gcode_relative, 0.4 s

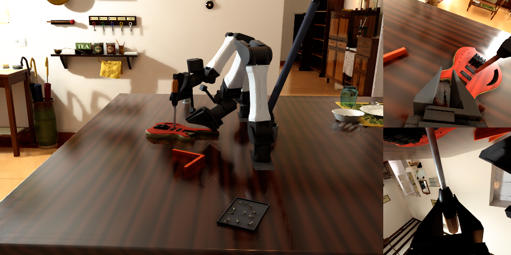R 396 6 914, 49 87 -10, -87 49 -1, 29. L 329 86 847, 82 25 -51, 28 -96 -3, 24. Camera 263 1599 1262, 4 -96 -28, -100 -4 1

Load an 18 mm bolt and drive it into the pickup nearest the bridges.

T1 G91 G1 X0.0 Y-1.0 Z-2.4 A0.5 B-0.1 C0.2 S19.3
T2 G91 G1 X0.0 Y0.0 Z0.0 A0.0 B0.0 C0.0 S24.2
